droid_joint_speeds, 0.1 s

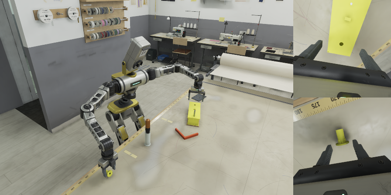R joints 81 64 -95 60 -87 77 -13, 473 -526 43, 0 0 -100, -15 99 0, 59. L joints 104 77 -104 95 -87 90 -40, 413 442 148, 0 1 -100, -85 -53 0, 109. Torso joints 345. Base. Camera 1200 -920 982, -64 61 -48, 69 73 1

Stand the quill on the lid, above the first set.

[-0.09, -0.02, -0.01, -0.04, 0.02, -0.10, -0.02, 0.46, 0.00, 0.01, 0.00, 0.01, 0.00, 0.00, 0.00, 0.01, 0.000, 0.000, 0.000, 0.00]
